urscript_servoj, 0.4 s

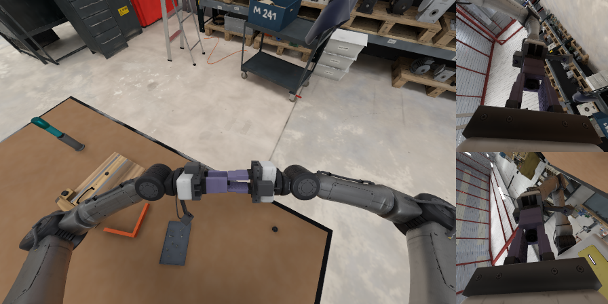R joints 57 49 -72 133 118 -13 -94, 358 -11 333, 1 100 0, -70 0 -71, 21. L joints 40 43 -53 133 104 -27 7, 358 13 332, 0 -100 1, 71 -1 -71, 28. Torso joints 337. Base. Head 0 60. Camera 227 0 709, 50 0 -87, 0 -100 0
servoj([0.9897, 0.8512, -1.2585, 2.3273, 2.0626, -0.2334, -1.6336]) # right
rq_move(199) # right
servoj([0.7006, 0.7556, -0.9210, 2.3248, 1.8151, -0.4642, 0.1276]) # left
rq_move(179) # left
set_torso([0.337])
set_base([0.000, 0.000, 0.0000])
set_head([-0.0004, 1.0475])

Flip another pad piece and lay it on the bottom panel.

servoj([0.9902, 0.8502, -1.2596, 2.3267, 2.0613, -0.2320, -1.6334]) # right
rq_move(214) # right
servoj([0.7031, 0.7544, -0.9235, 2.3247, 1.8108, -0.4633, 0.1315]) # left
rq_move(196) # left
set_base([0.000, 0.000, 0.0001])
set_head([0.0009, 1.0475])
